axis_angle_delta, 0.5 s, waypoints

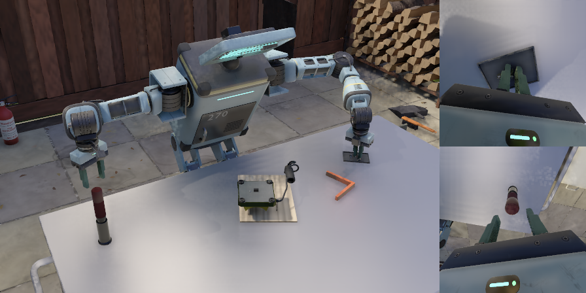R 381 -652 265, 0 1 -100, 42 -91 -1, 56. L 392 506 16, -5 11 -99, 92 39 0, 11. Base. Camera 1717 -903 1170, -75 40 -52, 48 88 0

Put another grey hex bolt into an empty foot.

right position: 0.0 0.0 0.0
left position: 0.0 0.0 -0.1; gripper: 0.0
base: 0.0 0.0 0.0
